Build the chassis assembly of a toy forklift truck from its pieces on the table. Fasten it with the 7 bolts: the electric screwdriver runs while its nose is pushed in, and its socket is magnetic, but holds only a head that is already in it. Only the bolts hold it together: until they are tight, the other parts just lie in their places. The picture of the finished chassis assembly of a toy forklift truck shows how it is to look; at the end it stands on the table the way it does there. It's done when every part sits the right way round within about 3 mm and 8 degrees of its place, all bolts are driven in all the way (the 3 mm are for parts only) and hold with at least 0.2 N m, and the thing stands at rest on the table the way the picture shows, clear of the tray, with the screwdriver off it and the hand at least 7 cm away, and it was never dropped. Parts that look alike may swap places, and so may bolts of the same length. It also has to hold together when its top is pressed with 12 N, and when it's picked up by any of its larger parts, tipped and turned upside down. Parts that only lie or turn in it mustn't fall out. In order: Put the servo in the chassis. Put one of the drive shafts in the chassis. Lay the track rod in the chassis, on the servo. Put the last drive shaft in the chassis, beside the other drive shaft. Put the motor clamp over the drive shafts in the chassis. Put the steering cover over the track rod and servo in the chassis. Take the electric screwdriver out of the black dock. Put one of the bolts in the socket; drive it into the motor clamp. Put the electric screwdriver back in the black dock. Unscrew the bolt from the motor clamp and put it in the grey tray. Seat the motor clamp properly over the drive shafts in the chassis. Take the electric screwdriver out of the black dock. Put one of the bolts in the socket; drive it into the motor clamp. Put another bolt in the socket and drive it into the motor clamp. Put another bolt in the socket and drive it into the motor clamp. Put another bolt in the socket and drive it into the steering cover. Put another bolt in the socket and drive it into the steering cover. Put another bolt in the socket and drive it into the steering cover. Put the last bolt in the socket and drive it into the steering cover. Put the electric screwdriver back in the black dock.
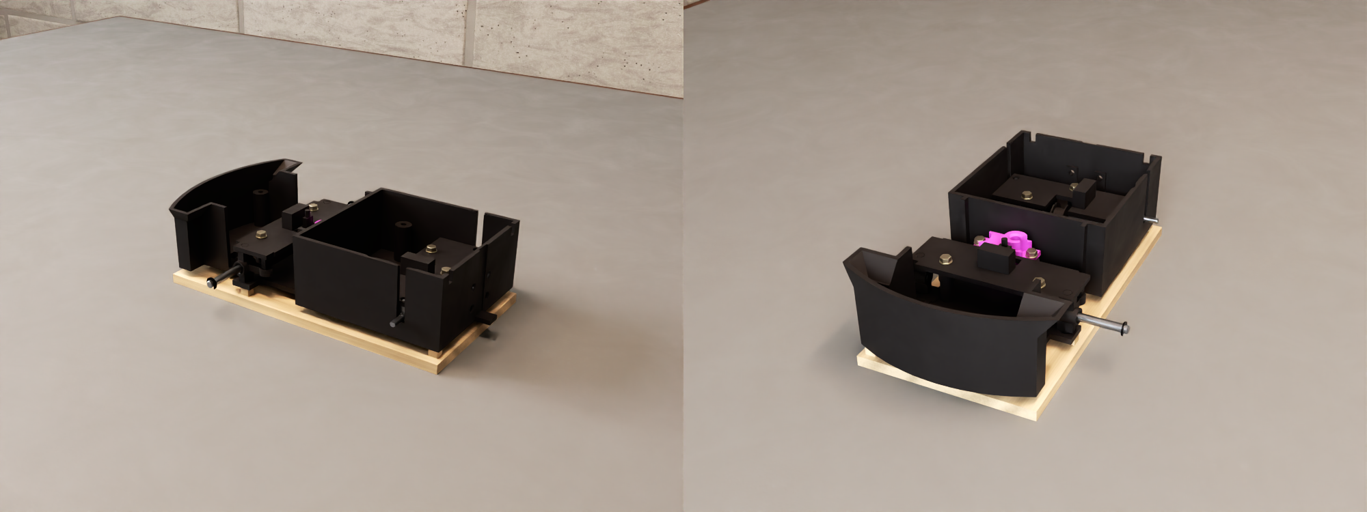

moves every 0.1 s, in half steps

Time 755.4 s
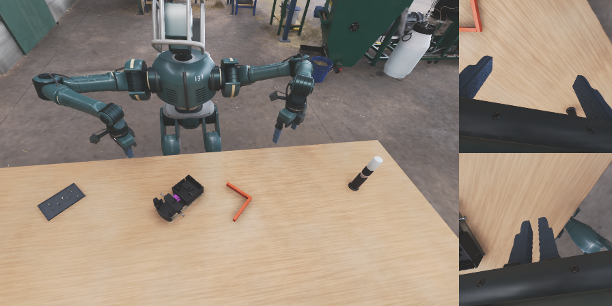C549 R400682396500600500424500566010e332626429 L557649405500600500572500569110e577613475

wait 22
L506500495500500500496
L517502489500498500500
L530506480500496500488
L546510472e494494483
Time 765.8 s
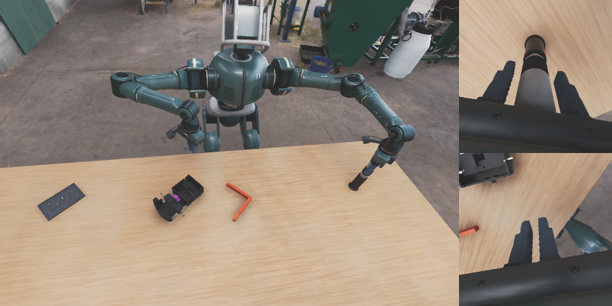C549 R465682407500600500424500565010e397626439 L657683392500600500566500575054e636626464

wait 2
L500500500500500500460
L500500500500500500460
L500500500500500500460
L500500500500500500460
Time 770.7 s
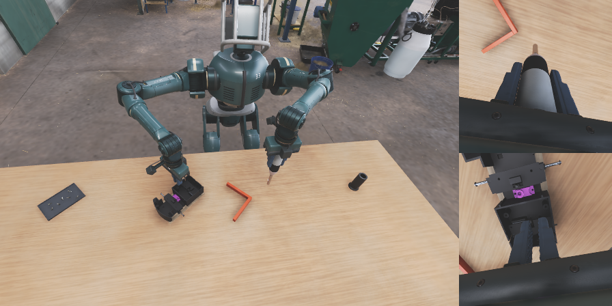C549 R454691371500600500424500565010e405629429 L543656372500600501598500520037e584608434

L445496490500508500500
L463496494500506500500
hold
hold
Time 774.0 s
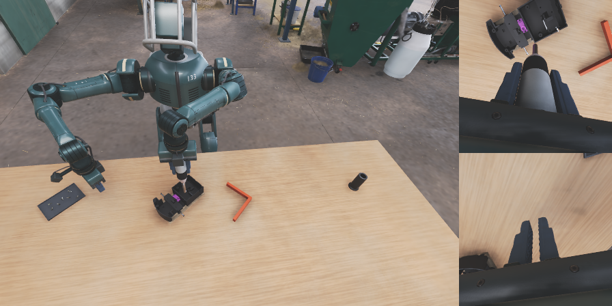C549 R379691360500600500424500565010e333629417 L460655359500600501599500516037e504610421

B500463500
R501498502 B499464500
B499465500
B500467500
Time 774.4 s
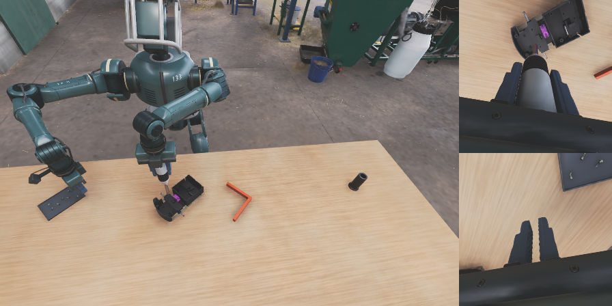C549 R366691358500600500424500565010e317629415 L447655357500600501599500516037e488610419

B500468500
B500470500
B500472500
B500474500
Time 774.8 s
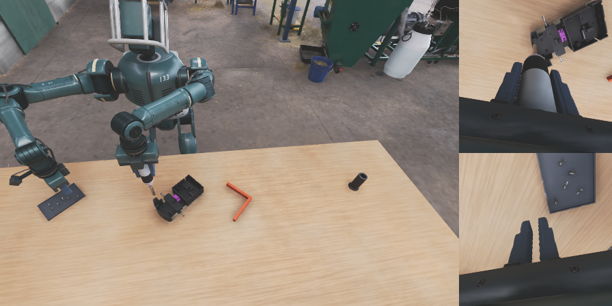C549 R353691356500600500424500565010e304629413 L433655355500600501599500516037e475610417

B500476500
B499479500
B499482500
B500485500
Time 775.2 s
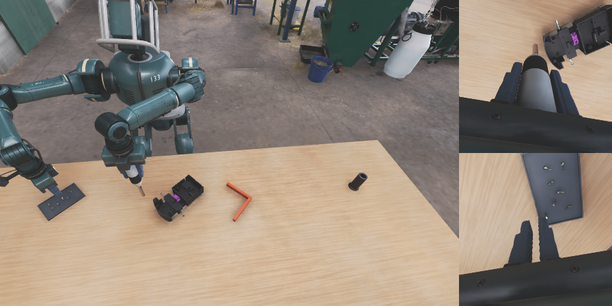C549 R343691354500600500424500565010e295629412 L423655353500600501599500516037e466610415

B500487500
B500489500
B500492500
hold
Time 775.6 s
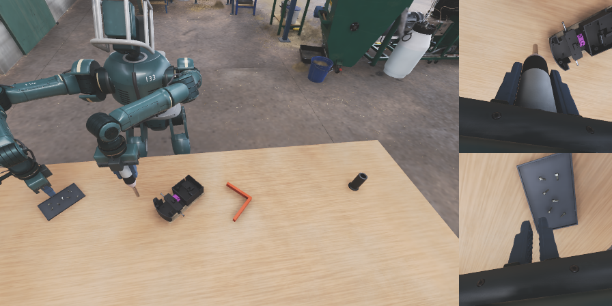C549 R338691354500600500424500565010e290629411 L419655353500600501599500516037e461610415

B500499500
hold
hold
hold
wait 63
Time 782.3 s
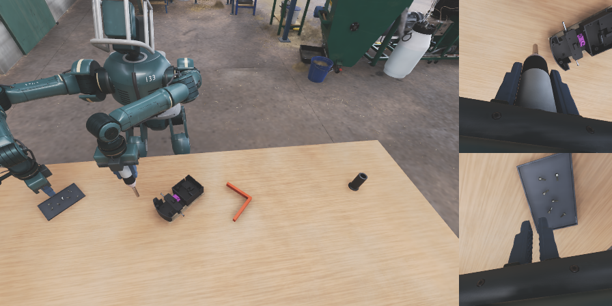C549 R338691354500600500424500565010e290629411 L419655353500600501599500516037e461610415

R500500500500492500500
R500500500500470500500
R500500500500446500500
R501500502500422500500
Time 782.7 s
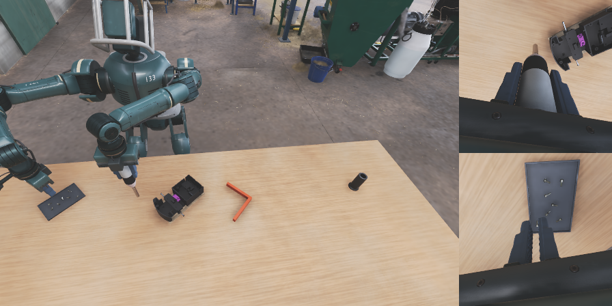C549 R338691354500600500409500541010e290629411 L419655353500600501599500516037e461610415

R501500502500408500500
R500500500500402500500
R500500500500402500500e500498500
R500500500500402500500
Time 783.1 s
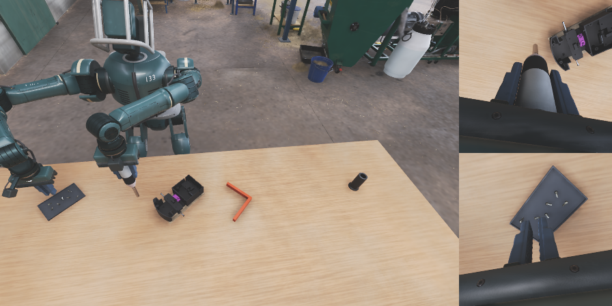C549 R338691354500600500405500470010e290630411 L419655353500600501599500516037e461609415

R500498500500406500500
R500498500500420500500
R496504502500438500500
R490518503500458500500
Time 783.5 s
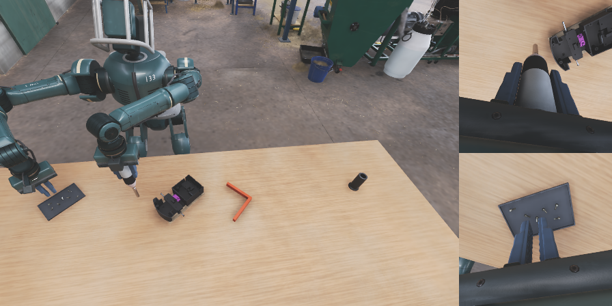C549 R338691354500600500434500425010e289631411 L419655353500600501599500516037e461609415

R484530504500470500500
R479540504500470500500
R477548503500466500500
R475550504500464500500
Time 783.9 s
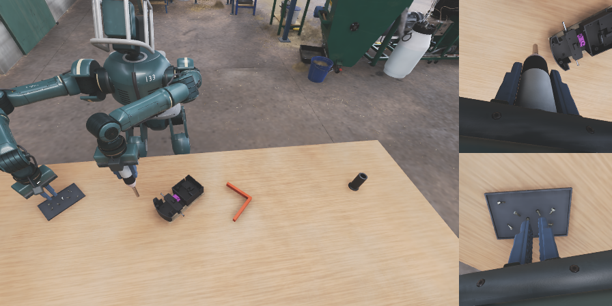C549 R334701355500600500454500411010e287634412 L419655353500600501599500516037e461609415

R475548504500466500500
R479540504499472498500
R484528504499480498500
R492514502500488500500
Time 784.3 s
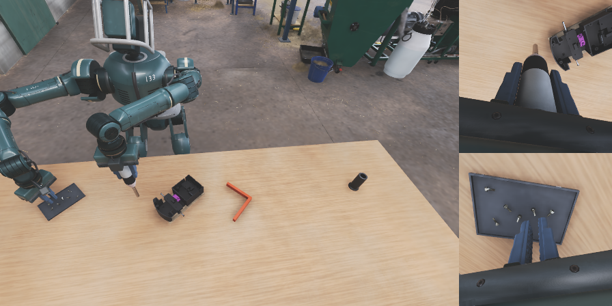C549 R329708356501600500472500404010e285638414 L419655353500600501599500516037e461609415

hold
hold
hold
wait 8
R499504503
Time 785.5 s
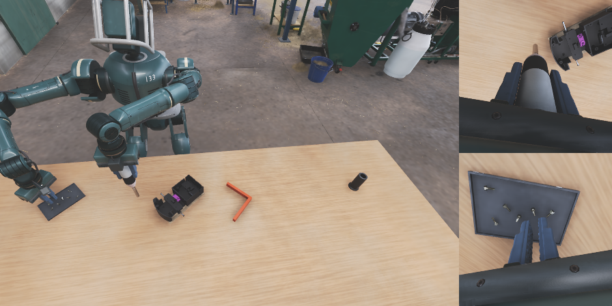C549 R330708355500600500473500404010e285638414 L419655353500600501599500516037e461609415

R497516504500502500500e502498499
R497528504500504500500
R498530501
R500526500
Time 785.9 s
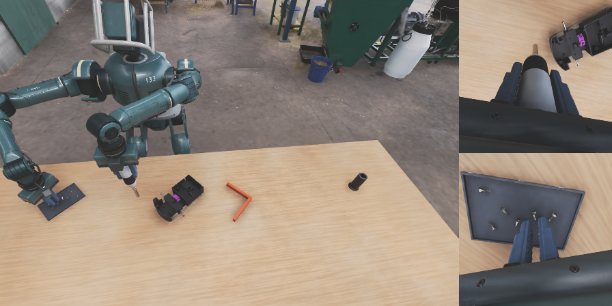C549 R329713356500600500471500404010e285639414 L419655353500600501599500516037e461610415

R501520502
R500512500
R500506500
hold
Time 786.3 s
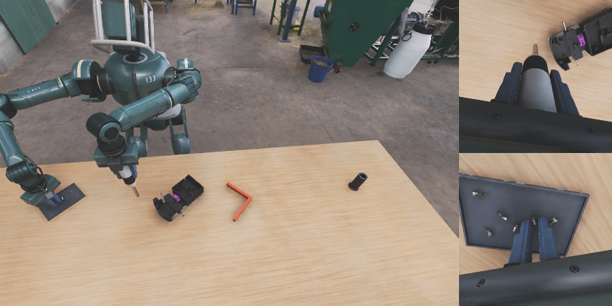C549 R329716356500600500471500404010e286640413 L419655353500600501599500516037e461610415

hold
hold
hold
R501502502500500500490
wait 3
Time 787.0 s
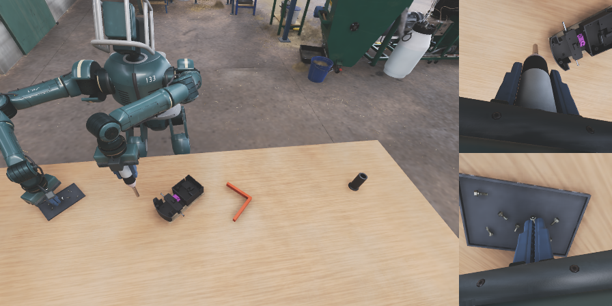C549 R329716356500600500471500404002e286640413 L419655353500600501599500516037e461610415

hold
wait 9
R499500498
R502490499501500497500
R509476500502498495500
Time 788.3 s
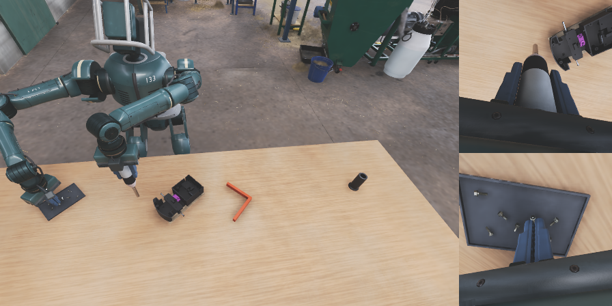C549 R330715356501600500471501404001e286640414 L419655353500600501599500516037e461610415

R534472500504494487500
R561478500508488476500
R574488500509486469500
R578490498508486467500
